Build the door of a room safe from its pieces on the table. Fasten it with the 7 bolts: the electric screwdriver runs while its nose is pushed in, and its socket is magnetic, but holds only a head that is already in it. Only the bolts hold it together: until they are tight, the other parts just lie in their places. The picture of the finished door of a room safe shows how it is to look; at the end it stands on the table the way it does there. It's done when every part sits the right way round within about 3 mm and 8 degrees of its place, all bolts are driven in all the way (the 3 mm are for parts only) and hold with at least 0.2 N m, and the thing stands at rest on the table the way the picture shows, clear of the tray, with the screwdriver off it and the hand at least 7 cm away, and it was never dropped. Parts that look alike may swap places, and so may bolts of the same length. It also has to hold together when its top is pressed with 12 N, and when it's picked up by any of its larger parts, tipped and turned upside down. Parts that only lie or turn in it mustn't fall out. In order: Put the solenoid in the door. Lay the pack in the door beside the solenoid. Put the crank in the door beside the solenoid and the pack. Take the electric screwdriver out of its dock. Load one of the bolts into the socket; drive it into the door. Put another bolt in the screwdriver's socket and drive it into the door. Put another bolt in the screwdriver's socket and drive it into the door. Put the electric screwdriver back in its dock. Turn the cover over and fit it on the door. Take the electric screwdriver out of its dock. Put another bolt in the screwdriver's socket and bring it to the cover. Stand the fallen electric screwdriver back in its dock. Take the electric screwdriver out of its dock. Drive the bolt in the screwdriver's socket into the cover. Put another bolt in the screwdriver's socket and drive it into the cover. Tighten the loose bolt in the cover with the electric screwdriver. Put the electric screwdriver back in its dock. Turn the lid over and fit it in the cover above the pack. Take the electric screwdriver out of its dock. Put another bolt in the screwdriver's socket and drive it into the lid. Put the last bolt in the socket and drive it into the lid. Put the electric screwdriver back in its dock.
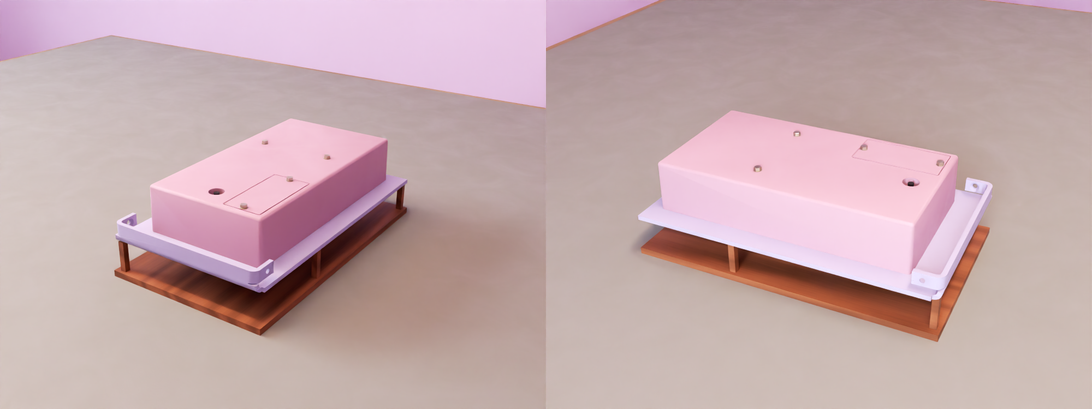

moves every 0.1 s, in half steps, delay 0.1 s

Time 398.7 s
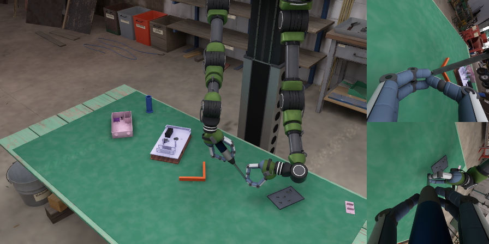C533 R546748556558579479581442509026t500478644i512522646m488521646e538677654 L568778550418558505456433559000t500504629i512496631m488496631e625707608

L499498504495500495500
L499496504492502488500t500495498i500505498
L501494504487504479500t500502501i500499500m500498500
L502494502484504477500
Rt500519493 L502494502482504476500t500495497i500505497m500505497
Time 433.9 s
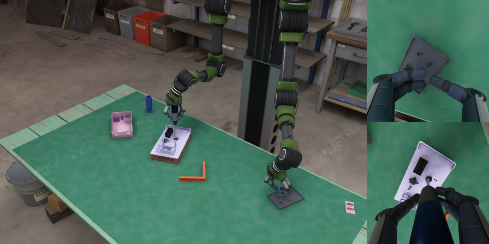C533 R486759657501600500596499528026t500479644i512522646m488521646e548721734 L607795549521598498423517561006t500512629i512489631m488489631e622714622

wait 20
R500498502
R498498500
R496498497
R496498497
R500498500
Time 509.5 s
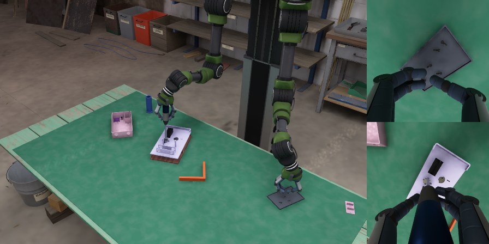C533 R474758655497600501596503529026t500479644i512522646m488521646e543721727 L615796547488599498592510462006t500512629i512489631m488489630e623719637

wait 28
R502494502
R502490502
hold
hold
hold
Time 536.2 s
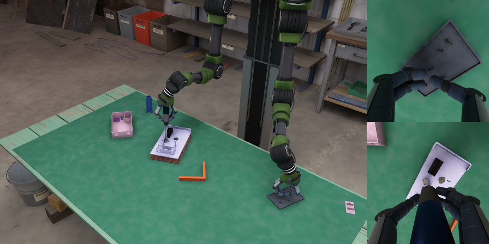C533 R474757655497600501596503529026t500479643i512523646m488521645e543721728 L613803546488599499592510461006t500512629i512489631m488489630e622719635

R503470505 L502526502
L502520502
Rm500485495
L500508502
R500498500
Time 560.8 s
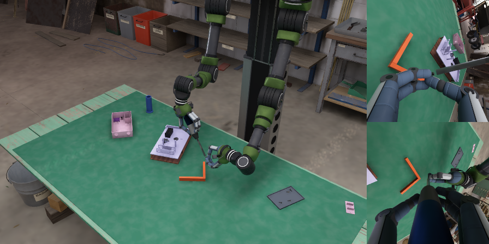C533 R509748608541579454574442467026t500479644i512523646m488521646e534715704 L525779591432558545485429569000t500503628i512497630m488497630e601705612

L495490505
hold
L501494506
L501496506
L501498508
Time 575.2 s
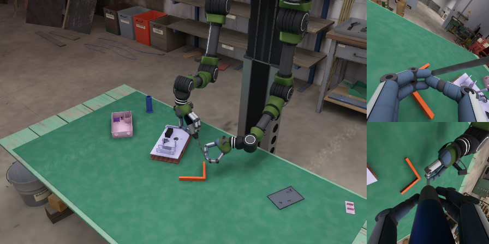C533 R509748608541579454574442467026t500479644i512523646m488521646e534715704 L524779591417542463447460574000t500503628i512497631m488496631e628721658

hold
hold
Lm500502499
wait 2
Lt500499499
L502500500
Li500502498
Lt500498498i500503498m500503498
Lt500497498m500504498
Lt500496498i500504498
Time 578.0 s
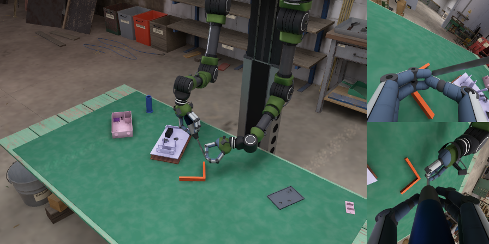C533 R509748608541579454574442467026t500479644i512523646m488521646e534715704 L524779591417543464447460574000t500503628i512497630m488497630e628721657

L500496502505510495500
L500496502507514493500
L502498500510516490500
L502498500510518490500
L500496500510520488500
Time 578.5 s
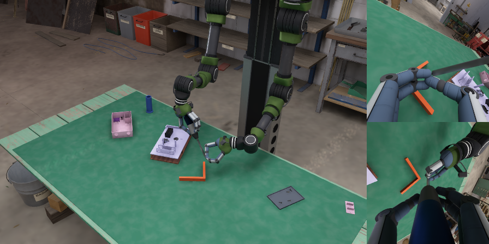C533 R509748608541579454574442467026t500479644i512523646m488521646e534715704 L524779591417548474451458577000t500503628i512497630m488497630e626721655

L500496500508520487500
L500496502510520488500
L500496500510520488500
L502496500510520488500
L502496500508518489500
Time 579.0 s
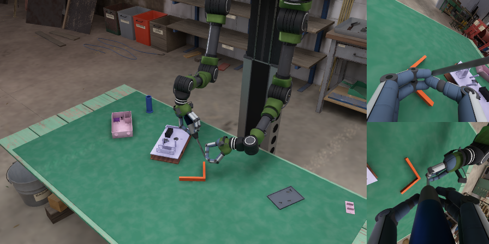C533 R508748608541579454574442467026t500479644i512523646m488521646e534715704 L524779591418556487458457580000t500503628i512497630m488497630e622721649

L502496500508518489500
L502496502508514491500
L502496502505512493500i500503498
L502498502505508495500
hold
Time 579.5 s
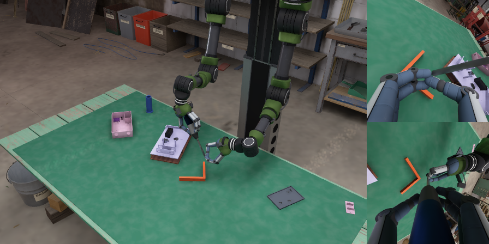C533 R509748608541579454574442467026t500479644i512523646m488521646e534715704 L524779591421561498464455582000t500503628i512497630m488497630e619720645

hold
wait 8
L502500502
L502502500
hold
hold
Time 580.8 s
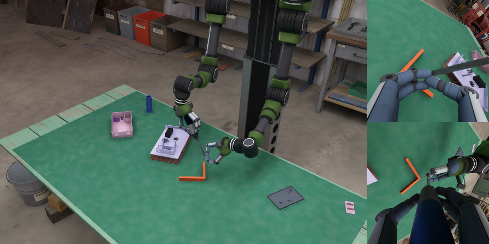C533 R509748608541579454574442467026t500479644i512523646m488521646e534715704 L524779591421562500464455582000t500503628i512497630m488497630e619720644

L502500502
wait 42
Rm500486495
hold
hold
hold
hold
hold
hold
hold
hold
Lt500498499i500501499m500502499
Lt500503500i500497499m500497499
Lt500508501i500492500m500492500
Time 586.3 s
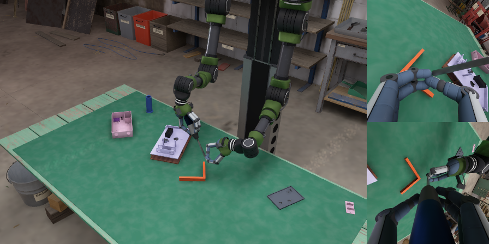C533 R509748608541579454574442467026t500479644i512523646m488521646e534715704 L524779591421562500464455582000t500504628i512496630m488496630e619720644

Lt500509502i500492501m500492501
Lt500508502i500492501m500494501
Lt500504501i500496501
Li500499500
hold
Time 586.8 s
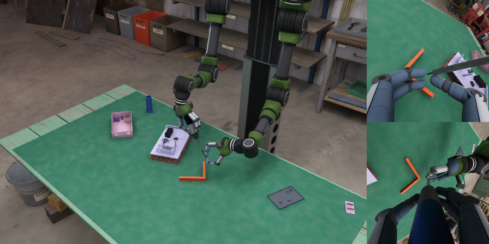C533 R509748608541578454574442467026t500479644i512523646m488520646e534715704 L524779591421562500464455582009t500513630i512488631m488488631e619720644

L502498502
hold
L513492504
L533486508
R494488509502500502500 L551480511501494492500
R486474520503498505500 L561482511505490483500
R469462537510494512500 L565484510507484473500
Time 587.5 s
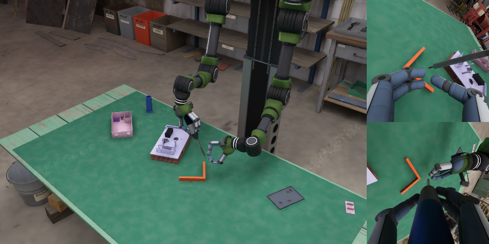C533 R508747608541579454575442467026t500479644i512523646m488520646e534715704 L531777592423564499461455581009t500513630i512488631m488488631e623721649

R449454556515490519500 L568488506508482467500
R431452569522488524500 L568488504510480465500
R417450577524486527500 L569490502511478463500
R408450583524486527500 L569490502511478463500
R405452587524486527500 L569490502511478463500
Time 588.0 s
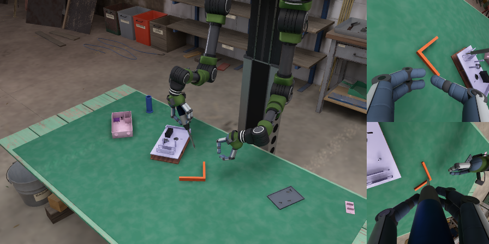C533 R493738623530590469586460467026t500479644i512523646m488520646e531715703 L546776593443582495439462570009t500513630i512488631m488488631e628721658

R408458593522488524500 L569490502511478463500
R415464601520488522500 L571490502511480463500
R424474608519490520500 L569492502509480463500
R434488618519490520500 L569492500509480463500
R447504625517492519500 L569494500511478463500
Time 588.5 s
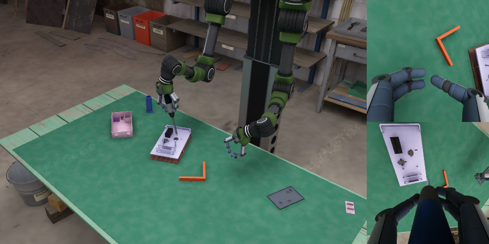C533 R478733640520596482592475470026t500479644i512523646m488520646e528715707 L558775593463593494424474560009t500513630i512488631m488488631e631721663

R463520629517492519500 L569492498511478463500
R479534628515492517500 L569494498511478463500
R494548623514492515500 L567494498511480463500
R499554585514492515500 L561496499510482467500
R497556530512494512500 L555496500507484471500
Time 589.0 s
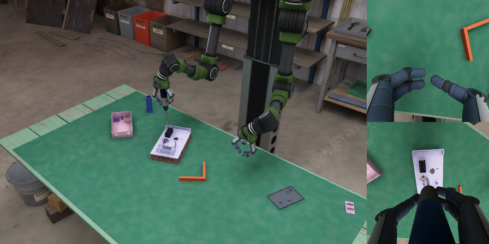C533 R473740664510599492596489473026t500479644i512523646m488520646e537720721 L572774592487599498412490547009t500513630i512488631m488488631e631721664

R490548466512494512500 L545496500506486477500
R488536417510494512500 L535498500505490481500
R487530402508494512500 L522498500
R492532409506496509500
R494536440
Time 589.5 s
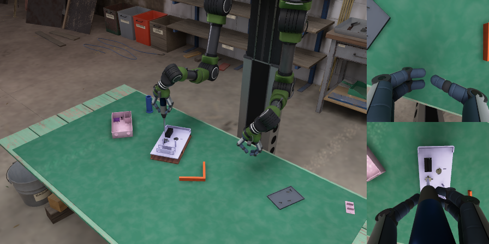C533 R470750651502600500597498476026t500479644i512523646m488521646e535719715 L578774592499600501409499541009t500513630i512488631m488488631e631721664

R497536469
R499528492
R500514500500500502500
hold
hold
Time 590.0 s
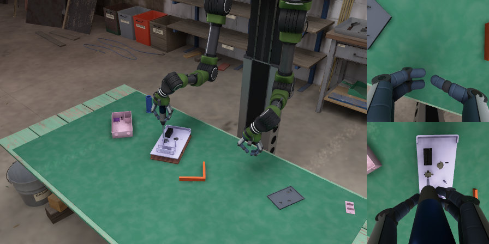C533 R470754648501600501597500476026t500479644i512523646m488520646e534718713 L579773592499600500409499541009t500513630i512488631m488488631e631721664

hold
hold
hold
hold
hold
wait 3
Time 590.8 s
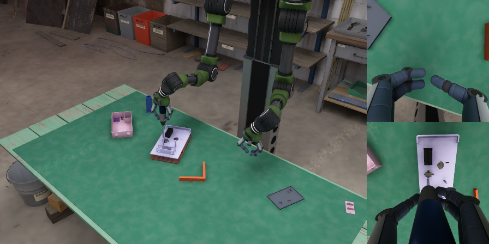C533 R470754648500600501597500476026t500479644i512523646m488520646e534718713 L579773592499600501409499541009t500513630i512488631m488488631e631721664

hold
hold
hold
hold
hold
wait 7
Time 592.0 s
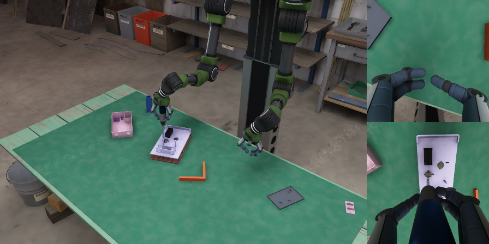C533 R470754648500600501597500476026t500479644i512523646m488520646e534718713 L579773592499600501409499541009t500513630i512488631m488488631e631721664

hold
hold
hold
hold
hold
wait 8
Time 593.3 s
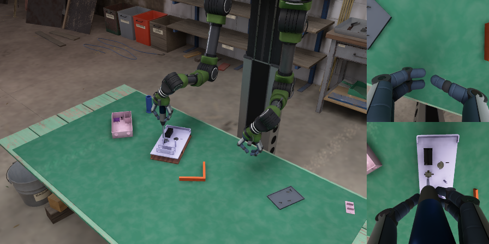C533 R470754648500600501597500476026t500479644i512523646m488520646e534718713 L579773592499600501409499541009t500513630i512488631m488488631e631721664

hold
hold
hold
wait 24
R502498502
R505500505
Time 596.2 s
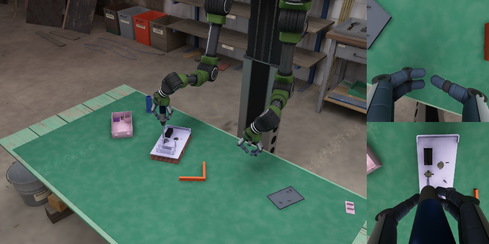C533 R470754648500600501597500476026t500479644i512523646m488520646e534718713 L579773592499600501409499541009t500513630i512488631m488488631e631721664

R507502507
R508504510
R506504509
R505506507
R503504505
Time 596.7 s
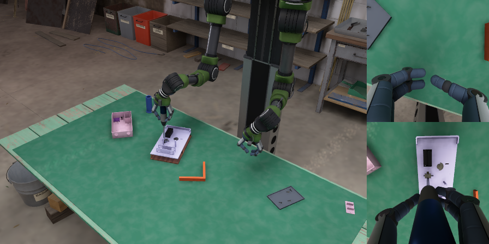C533 R471756650500600501597500477026t500479644i512523646m488520646e535719715 L579773592499600501409499541009t500513630i512488631m488488631e631721664

R502506502
R502504500
R502504500
R502504500
R502504502
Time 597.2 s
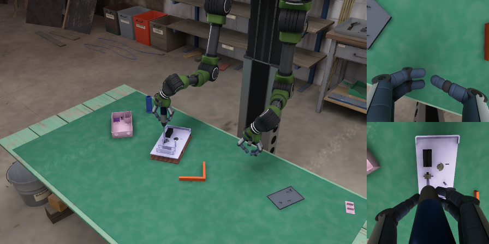C533 R471757650500600501597500476026t500479644i512523646m488520646e535719715 L579773592499600501409499541009t500513630i512488631m488488631e631721664

R502504502
R502504502
R502504502
R502504500
R502506500
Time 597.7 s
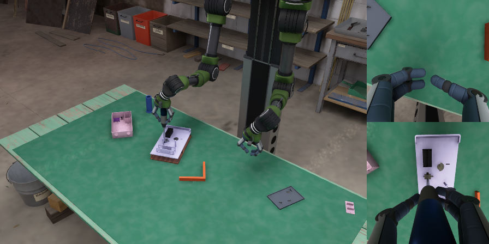C533 R471759650500600501597500476026t500479644i512523646m488521646e536719715 L579773592499600501409499541009t500513630i512488631m488488631e631721664

R500506500
R500508502
hold
R502496502
hold
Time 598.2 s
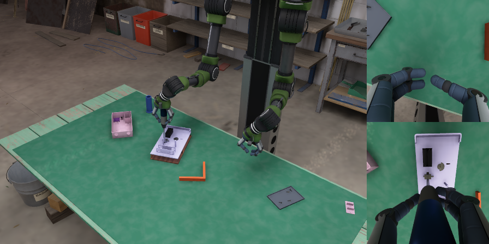C533 R471759649500600501597500476026t500479644i512523646m488521646e536719715 L579773592499600501409499541009t500513630i512488631m488488631e631721664

hold
hold
hold
hold
hold
hold
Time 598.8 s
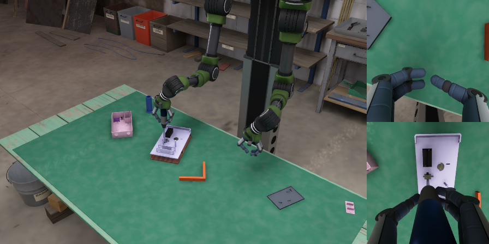C533 R471759649500600501597500476026t500479644i512523646m488521646e536719715 L579773592499600501409499541009t500513630i512488631m488488631e631721664

hold
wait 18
Rm500487496
hold
R502504502
R502512502
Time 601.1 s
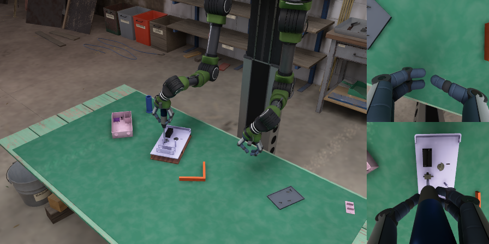C533 R471760649500600501597500476026t500479644i512523646m488521646e536719715 L579773592499600501409499541009t500513630i512488631m488488631e631721664

R502522502
R502526502
R502526502
R501528504
R501528504i500483495m500486495
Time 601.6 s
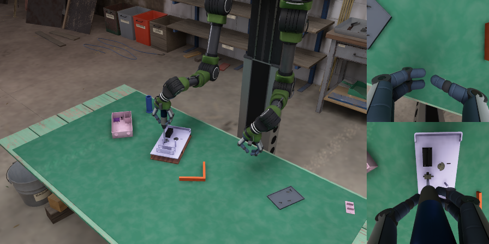C533 R471761649500600500597500477025t500479643i512523646m488521646e535719715 L579773592499600500409499541009t500513630i512488631m488488631e631721664

R501530504
hold
hold
hold
hold
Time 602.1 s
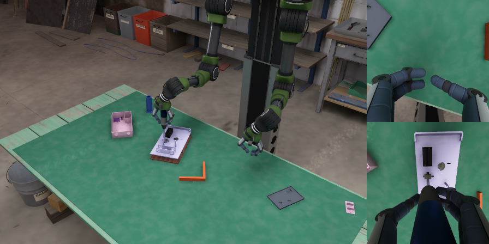C533 R471761649500600501597500477025t500480643i512523646m488521645e535719715 L579773592499600500409499541009t500513630i512488631m488488631e631721664

hold
hold
hold
hold
hold
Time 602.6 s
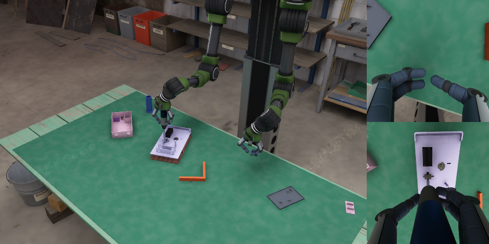C533 R471761649500600501597500477025t500480643i512523646m488521645e535719715 L579773592499600500409499541009t500513630i512488631m488488631e631721664

hold
hold
R503528507
hold
hold
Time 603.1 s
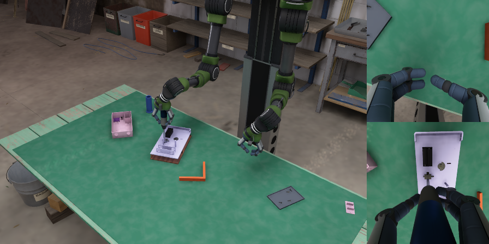C533 R471762649500600501597500477025t500480643i512523646m488521645e535719715 L579773592499600500409499541009t500513630i512488631m488488631e631721664

hold
R501528504500500498500
hold
hold
hold
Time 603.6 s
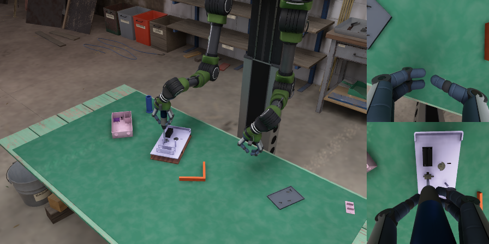C533 R471762649500600501597500477025t500480643i512523646m488521645e535719715 L579773592499600500409499541009t500513630i512488631m488488631e631721664

hold
hold
R503528505
hold
hold
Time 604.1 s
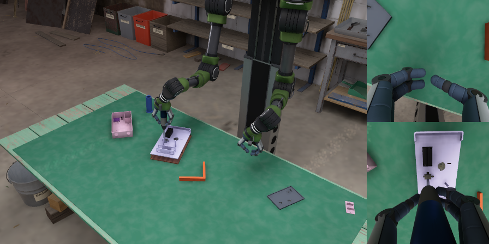C533 R471762649500600501597500477025t500480643i512523646m488521645e535719715 L579773592499600500409499541009t500513630i512488631m488488631e631721664

hold
R503528507
hold
hold
hold
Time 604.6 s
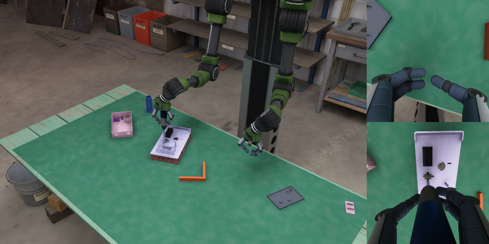C533 R471762649500600500597500477025t500480643i512523646m488521645e535719715 L579773592499600500409499541009t500513630i512488631m488488631e631721664

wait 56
R503520505
R501498504
R501468506
R498428510501502496500
R496392522501504496500
R491370541499506494500
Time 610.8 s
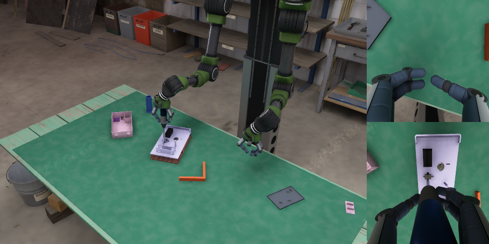C533 R470752651502600501597499475026t500479644i512523646m488521646e535719714 L578773592500600501409499541009t500513630i512488631m488488631e631721664

R488370565499506494500
R483376582499506494500
R477384593499506494500
R474396603499506494500
R470408612499506494500
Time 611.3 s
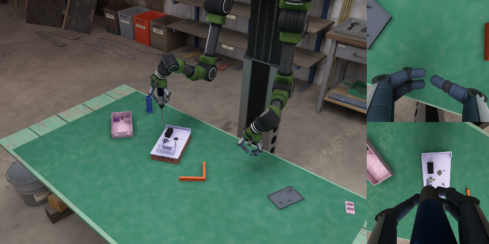C533 R466729667506600499596494471026t500479644i512523646m488521646e531718715 L579773592499600501409499541009t500513630i512488631m488488631e631721664

R468422624501506496500
R466434632501506496500
R463446638500506498500
R463456640500506498500
R463466640500506500500
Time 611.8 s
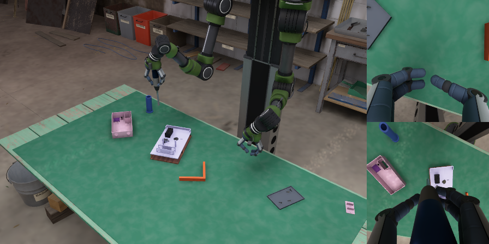C533 R459718689508600498594492468026t500479644i512523646m488521646e527718720 L579773592499600501409499541009t500513630i512488631m488488631e631721664

R465476640
R465486642500504502500
R464494644502504502500
R465506642502506502500
R465520638
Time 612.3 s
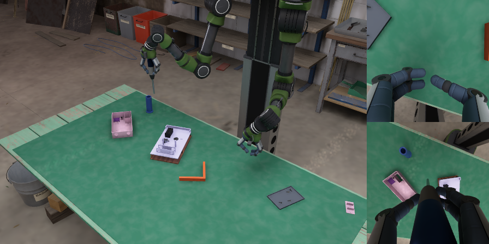C533 R452716717507600498593492465026t500479644i512523646m488521646e525718728 L579773592499600501409499541009t500513630i512488631m488488631e631721664

R466540632503506505500
R469556629
R472572621505504505500
R476582610505504505500
R480586590505504505500
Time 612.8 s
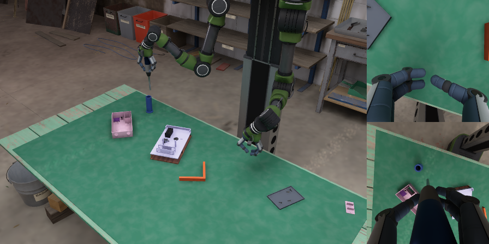C533 R444729743505600500592495462026t500479644i512523646m488521646e529720734 L578773592499600500409499541009t500513630i512488631m488488631e631721664

R484580566
R491568539503502505500
R495550519
hold
hold
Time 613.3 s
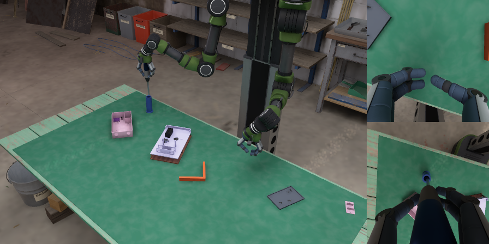C533 R442740750504600501592497461026t500479644i512523646m488521646e535720735 L578773592500600500409499541009t500513630i512488631m488488631e631721664

R502500500
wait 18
Ri500482494
hold
hold
hold
hold
hold
hold
hold
R502500500
R502514502
R501534504
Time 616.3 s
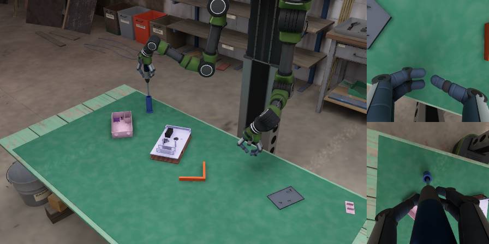C533 R442741750503600501592498461026t500479644i512523646m488521646e535721735 L578773592499600500409499541009t500513630i512488631m488488631e631721664

R501558506
R501580504
R501592504
R502594502
R502586502
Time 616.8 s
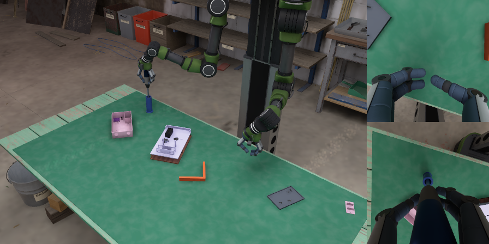C533 R442755751503600501592497461026t500479644i512523646m488520646e540721735 L578773592499600500409499541009t500513630i512488631m488488631e631721664

R504574501
R504556499
R505540497
R503522496
hold
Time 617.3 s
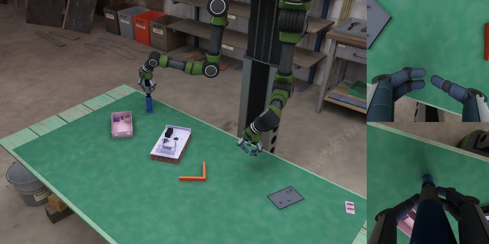C533 R442768751503600501592497460026t500479644i512523646m488520646e542721734 L578773592499600500409499541009t500513630i512488631m488488631e631721664

hold
hold
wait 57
R504500501
R504504501t500511497i500489497m500492498
Rt500502500i500498500m500499500
